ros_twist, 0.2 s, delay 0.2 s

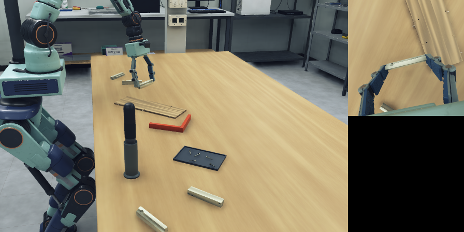R 451 91 832, 16 -17 -97, -74 -67 -1, 100. Base. Camera 236 -1452 1330, 21 89 -40, 98 -22 2

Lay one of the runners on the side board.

twist: {linear: {x: -0.014, y: -0.231, z: -0.008}, angular: {x: -0.36, y: -0.38, z: 0.20}}
gripper: {position: 0.090}
cmd_vel: {linear: {x: 0.000, y: 0.000}, angular: {z: 0.00}}
